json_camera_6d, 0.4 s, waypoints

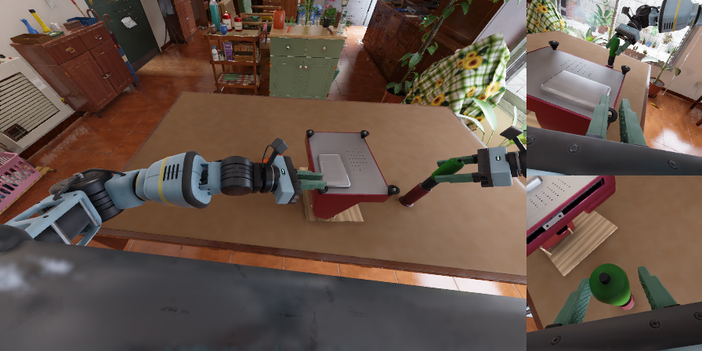R 548 -14 539, -57 10 81, 59 -64 50, 65. L 140 13 443, 95 5 29, 15 76 -63, 15. Base. Camera 604, 0 -61 -79
{"right": {"position": [0.548, -0.014, 0.539], "rotation": [-0.572, -0.761, -0.306, 0.587, -0.640, 0.496], "gripper": 0.065}, "left": {"position": [0.140, 0.013, 0.443], "rotation": [0.256, -0.644, -0.721, 0.153, 0.764, -0.627], "gripper": 0.015}, "base": [0.000, 0.000, 0.000]}

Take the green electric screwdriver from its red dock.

{"right": {"position": [0.548, -0.014, 0.539], "rotation": [-0.571, -0.762, -0.306, 0.587, -0.640, 0.497], "gripper": 0.021}, "left": {"position": [0.140, 0.013, 0.444], "rotation": [0.256, -0.644, -0.721, 0.153, 0.764, -0.627], "gripper": 0.015}, "base": [0.000, 0.000, 0.000]}
